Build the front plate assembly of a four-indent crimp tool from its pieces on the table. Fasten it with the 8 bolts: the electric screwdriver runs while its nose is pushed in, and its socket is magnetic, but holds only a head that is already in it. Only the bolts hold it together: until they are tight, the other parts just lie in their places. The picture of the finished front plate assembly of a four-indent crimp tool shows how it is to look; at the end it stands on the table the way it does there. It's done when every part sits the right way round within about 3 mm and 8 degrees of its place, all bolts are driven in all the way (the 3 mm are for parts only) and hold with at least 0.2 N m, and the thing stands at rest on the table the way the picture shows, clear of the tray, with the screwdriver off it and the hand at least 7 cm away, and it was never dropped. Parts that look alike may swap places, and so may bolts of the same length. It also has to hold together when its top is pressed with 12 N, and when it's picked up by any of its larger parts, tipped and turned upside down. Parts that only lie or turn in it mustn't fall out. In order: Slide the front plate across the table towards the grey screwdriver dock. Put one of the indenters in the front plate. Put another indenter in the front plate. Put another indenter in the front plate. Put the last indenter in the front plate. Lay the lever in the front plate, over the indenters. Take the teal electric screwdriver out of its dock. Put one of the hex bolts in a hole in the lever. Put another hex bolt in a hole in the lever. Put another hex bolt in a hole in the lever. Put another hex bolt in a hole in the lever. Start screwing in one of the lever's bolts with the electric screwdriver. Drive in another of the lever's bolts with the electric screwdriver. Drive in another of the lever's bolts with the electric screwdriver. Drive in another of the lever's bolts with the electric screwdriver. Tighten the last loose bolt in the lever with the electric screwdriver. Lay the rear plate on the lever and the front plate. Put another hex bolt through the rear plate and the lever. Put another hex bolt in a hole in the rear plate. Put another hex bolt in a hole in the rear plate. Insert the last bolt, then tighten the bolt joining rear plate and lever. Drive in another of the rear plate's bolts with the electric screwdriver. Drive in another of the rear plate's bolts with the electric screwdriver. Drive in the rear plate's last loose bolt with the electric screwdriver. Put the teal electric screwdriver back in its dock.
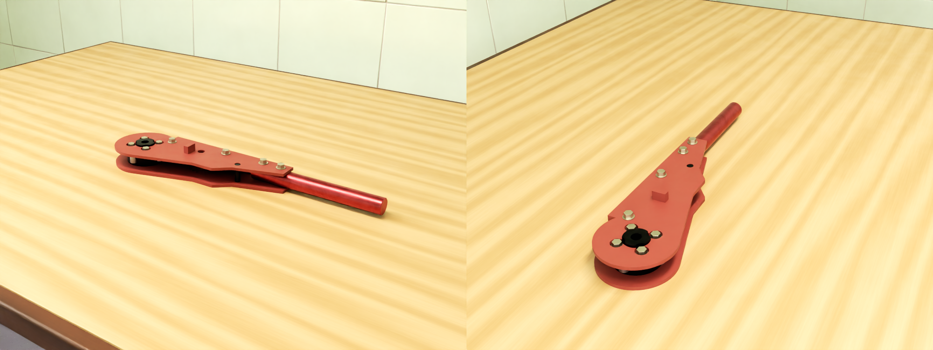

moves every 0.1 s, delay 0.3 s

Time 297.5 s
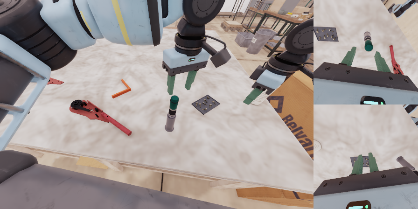C548 R588573319499600500426500433018e627522252 L520559318499600500407499463056e445516308 E510549

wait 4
L497500499
L492501497
L491501496
hold
L499500499
hold
hold
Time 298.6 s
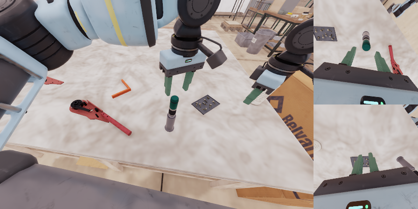C548 R588573319499600500426500433018e627522252 L517559317499600500407500463056e442516308 E510549

hold
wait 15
L500504500
L501512501
L501520501
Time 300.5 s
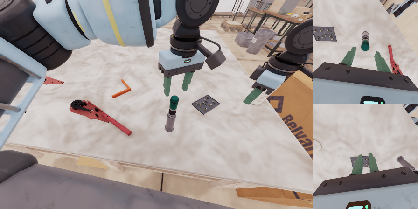C548 R588573319499600500426500433018e627522252 L517559317499600500407499463056e442516308 E510549

L501525500
L501527500
L501527500
L500527500
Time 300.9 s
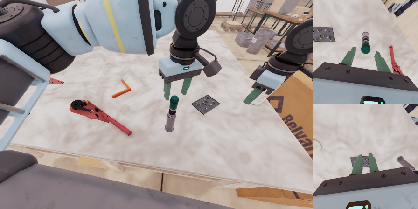C548 R588573319499600500426500433018e627522252 L517567317499600500407499463056e442520309 E510549

L500528500e499511502
Re500500500 L500526500
L499521499
L500513500
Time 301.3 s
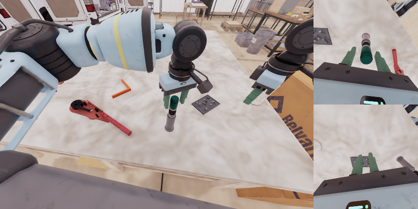C548 R588573319499600500426500433018e627522252 L518577317499600500407499463056e441525310 E510549

L499510500
hold
hold
hold
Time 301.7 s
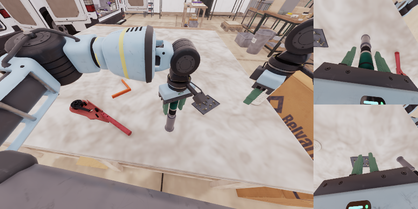C548 R588573319499600500426500433018e627522252 L518585317499600500407499463056e441528311 E510549

hold
L500500500500500500460
L500500500500500500460
L500500500500500500460
L500500500500500500465
hold
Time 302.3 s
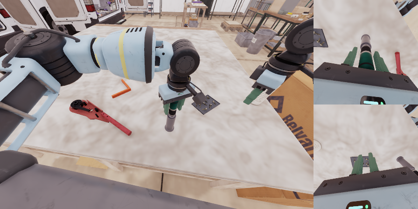C548 R588573319499600500426500433018e627522252 L517586317499600500407500463042e441528311 E510549

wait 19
L500497500
L500487501
L500475501
L501465500
L501461499
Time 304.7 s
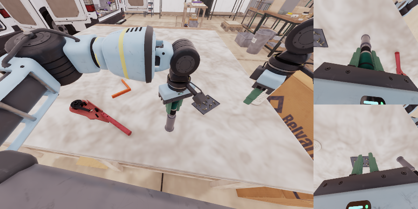C548 R588573319499600500426500433018e627522252 L517585317499600500407499463030e441528311 E510549

L501460498
L500461499
L500462500
L500465501
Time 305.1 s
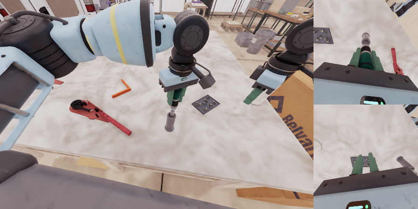C548 R588573319499600500426500433018e627522252 L518570317500600500407500463030e441522309 E510549

L501473500
L501481500
hold
L500497500
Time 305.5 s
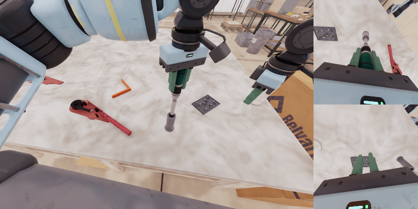C548 R588573319499600500426500433018e627522252 L518554317500600500407500463030e443515307 E510549

hold
hold
hold
hold
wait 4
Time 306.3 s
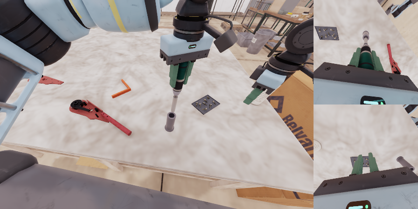C548 R588573319499600500426500433018e627522252 L518551317499600500407499463030e444513306 E510549

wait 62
B500501501
B501504506
B502510515
B503517525
B503523534
B504528541
B504531546
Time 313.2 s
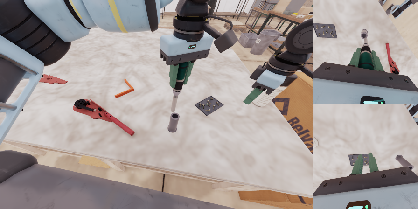C548 R588573319499600500426500433018e628522251 L518551317499600500407499463030e445513307 E510549

B504534549
B504535551
B505535552
B505533550
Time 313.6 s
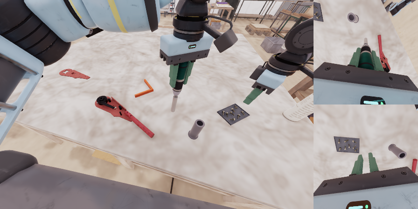C548 R588573319499600500426500433018e630522249 L518551317499600500407499463030e447513307 E510549

B504531546
B503527540
B503522533
B503517525
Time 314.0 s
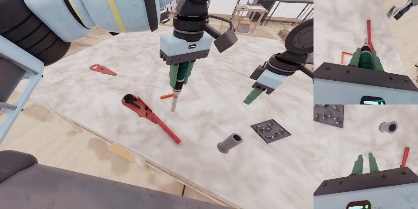C548 R588573319500600500426500433018e630522249 L518551317500600500407500463030e447513307 E510549

B502511516
hold
L501499499
hold
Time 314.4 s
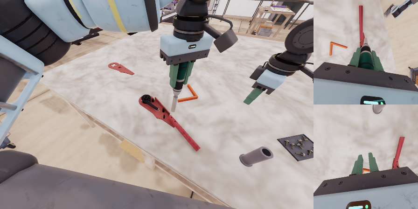C548 R588573319500600500426500433018e629522251 L518551317500600500407500463030e445513306 E510549

hold
hold
hold
hold
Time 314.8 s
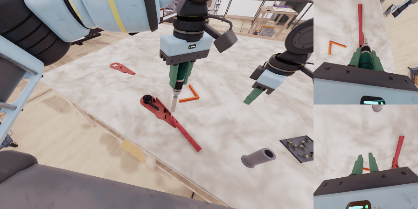C548 R588573319499600500426500433018e627522252 L518551317499600500407499463030e443513307 E510549

hold
hold
hold
hold
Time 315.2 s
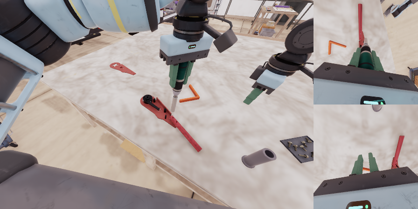C548 R588573319499600500426500433018e627522252 L518551317499600500407499463030e443513306 E510549

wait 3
E488500
E463500
E436500
E424500
E434500
hold
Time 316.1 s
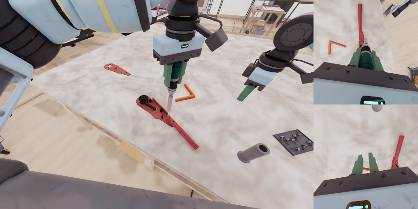C548 R580573326499600500432500427018e625522262 L511551318499600500410499456030e438513302 E505549

hold
hold
hold
hold
